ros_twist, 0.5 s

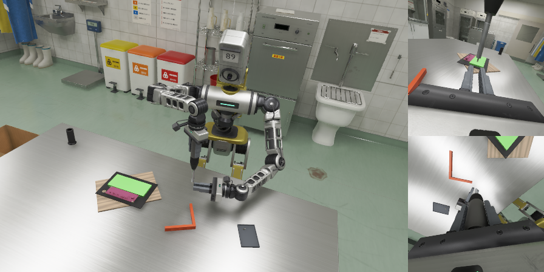R 495 -94 302, 0 0 -100, -72 -69 0, 38. L 489 -73 105, 8 -100 0, -100 -8 0, 13. Base. Camera 1436 53 986, -84 -10 -53, -17 98 9

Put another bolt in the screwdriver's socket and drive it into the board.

right_twist: {linear: {x: 0.003, y: -0.025, z: 0.016}, angular: {x: 0.00, y: 0.00, z: 0.00}}
right_gripper: {position: 0.028}
left_twist: {linear: {x: 0.000, y: 0.033, z: -0.004}, angular: {x: 0.04, y: 0.01, z: 0.00}}
left_gripper: {position: 0.013}
cmd_vel: {linear: {x: 0.000, y: 0.000}, angular: {z: 0.000}}
